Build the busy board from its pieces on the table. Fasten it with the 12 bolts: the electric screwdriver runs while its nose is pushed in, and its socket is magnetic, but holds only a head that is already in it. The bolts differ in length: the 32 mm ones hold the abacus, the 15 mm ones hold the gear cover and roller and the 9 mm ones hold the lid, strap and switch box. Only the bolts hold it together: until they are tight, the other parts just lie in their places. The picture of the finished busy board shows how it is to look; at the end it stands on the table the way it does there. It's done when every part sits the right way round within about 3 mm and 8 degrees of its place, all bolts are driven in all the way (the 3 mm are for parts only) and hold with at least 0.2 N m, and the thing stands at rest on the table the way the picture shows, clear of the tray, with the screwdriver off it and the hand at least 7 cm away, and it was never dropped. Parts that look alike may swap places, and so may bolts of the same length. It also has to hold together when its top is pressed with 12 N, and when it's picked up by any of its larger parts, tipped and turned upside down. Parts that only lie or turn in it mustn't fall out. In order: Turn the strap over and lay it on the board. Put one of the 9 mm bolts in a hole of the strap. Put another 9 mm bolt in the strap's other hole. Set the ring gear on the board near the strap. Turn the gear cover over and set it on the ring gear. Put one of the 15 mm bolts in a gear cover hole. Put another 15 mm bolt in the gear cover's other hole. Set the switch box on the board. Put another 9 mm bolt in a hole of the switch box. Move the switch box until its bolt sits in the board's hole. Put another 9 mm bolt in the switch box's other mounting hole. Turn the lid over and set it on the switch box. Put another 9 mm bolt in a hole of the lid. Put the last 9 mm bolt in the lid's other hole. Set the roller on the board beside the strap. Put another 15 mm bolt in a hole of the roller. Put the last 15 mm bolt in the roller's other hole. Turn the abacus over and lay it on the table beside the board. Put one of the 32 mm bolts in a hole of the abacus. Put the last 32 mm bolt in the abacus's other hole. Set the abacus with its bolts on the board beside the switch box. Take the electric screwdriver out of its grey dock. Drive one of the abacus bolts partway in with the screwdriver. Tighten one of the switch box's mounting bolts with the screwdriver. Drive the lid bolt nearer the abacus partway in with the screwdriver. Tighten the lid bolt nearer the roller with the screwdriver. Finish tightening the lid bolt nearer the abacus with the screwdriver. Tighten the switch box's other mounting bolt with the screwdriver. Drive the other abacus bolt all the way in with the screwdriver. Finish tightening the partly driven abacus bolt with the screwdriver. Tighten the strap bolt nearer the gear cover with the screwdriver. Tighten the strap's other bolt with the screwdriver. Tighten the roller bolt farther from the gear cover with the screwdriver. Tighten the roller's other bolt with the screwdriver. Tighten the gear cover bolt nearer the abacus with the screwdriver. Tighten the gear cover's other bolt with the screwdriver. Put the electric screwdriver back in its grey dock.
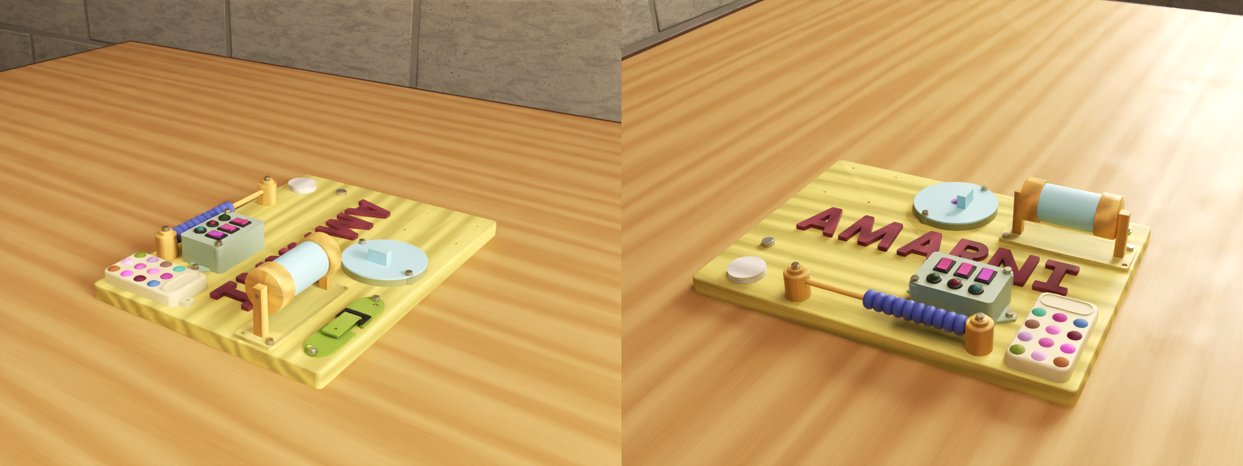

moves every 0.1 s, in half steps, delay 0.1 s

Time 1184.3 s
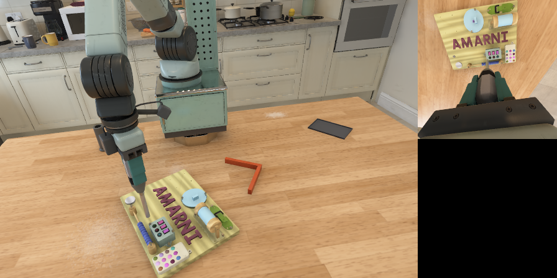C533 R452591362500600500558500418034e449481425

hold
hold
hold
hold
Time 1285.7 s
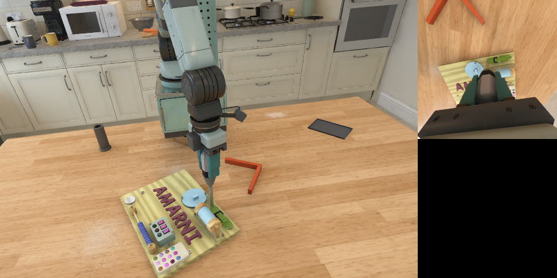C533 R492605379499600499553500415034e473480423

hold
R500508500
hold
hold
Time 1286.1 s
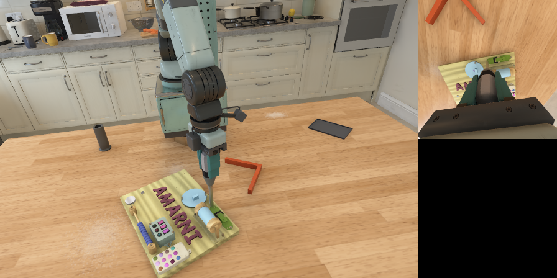C533 R492605379499600499553500415034e473480423

hold
R498508501
hold
hold
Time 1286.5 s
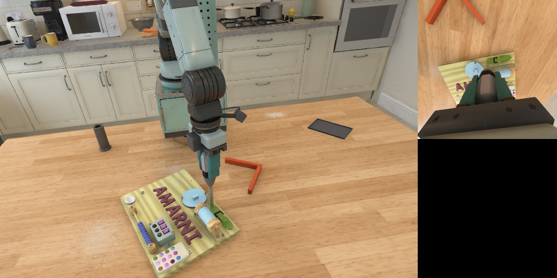C533 R492605379499600499553500415034e473480423

hold
R501508502
hold
hold
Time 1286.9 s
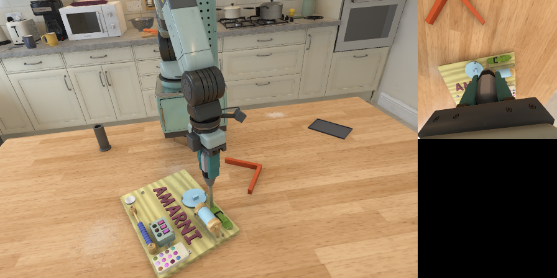C533 R492605379499600499553500415034e473480423

R498508501
hold
hold
hold
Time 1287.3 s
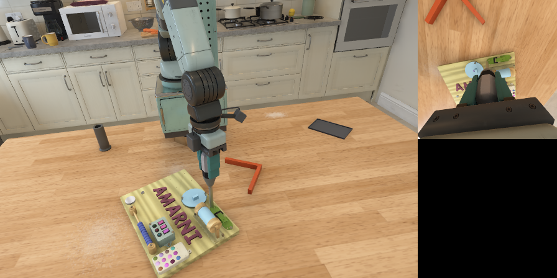C533 R492605379499600499553500415034e473480423

hold
hold
hold
hold
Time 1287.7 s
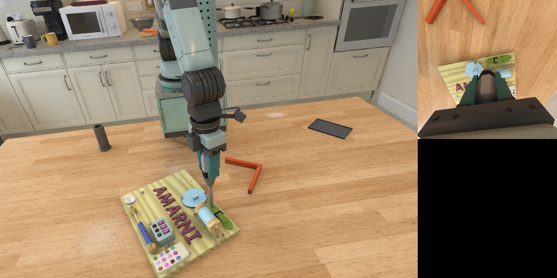C533 R492605379499600499553500415034e473480423

hold
hold
hold
hold
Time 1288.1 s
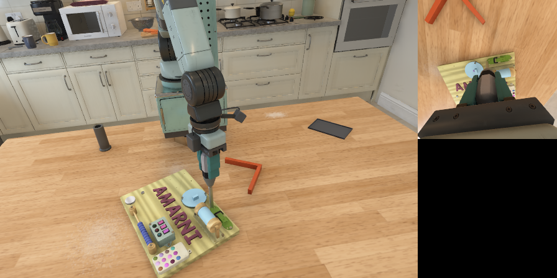C533 R492605379499600499553500415034e473480423

hold
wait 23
R500488500500496500500
R499462498500490500500
R499460498500490500500
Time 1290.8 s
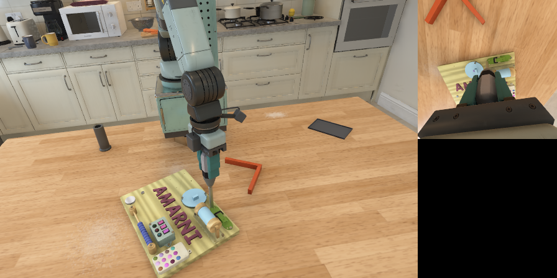C533 R492603379499600499555500416034e472478425

R502478499
R500494500500498500500
R500498500
hold
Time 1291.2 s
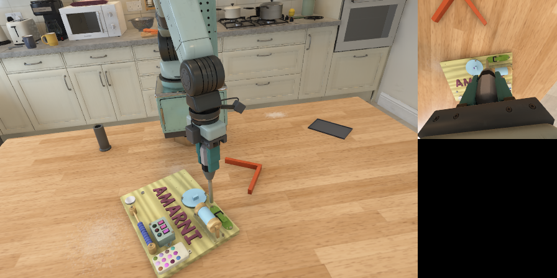C533 R492600379499600499558500418034e471477426

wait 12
R505496493
R512494480500502500500
R522492464500504500500
R530492446500504500500
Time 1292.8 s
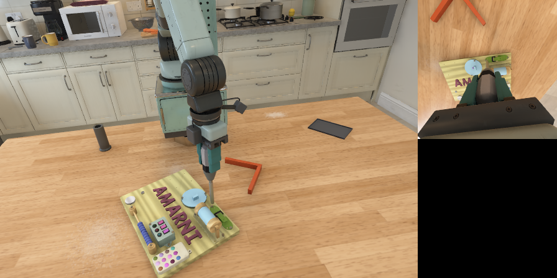C533 R494599377499600499557500418034e472478424

R538492435500504500500
R540490434500506500500
R533492447
R522500464497504499500
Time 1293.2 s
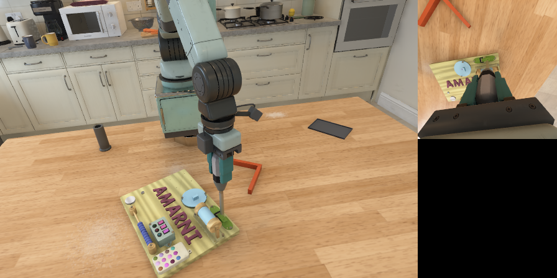C533 R501597364499600500554500416034e477485418

R509504482
R503502494
hold
R500498500
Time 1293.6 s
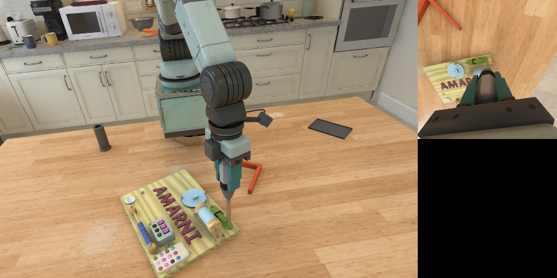C533 R503598360499600499553499415034e478486417

hold
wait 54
R503508501
R504518500
R505524502
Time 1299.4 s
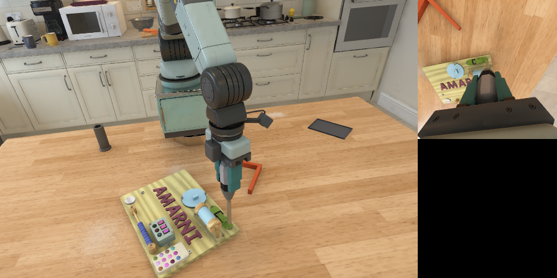C533 R504600360499600499553499415034e478487416

R503520501
R503514501
R500506500
R500504500
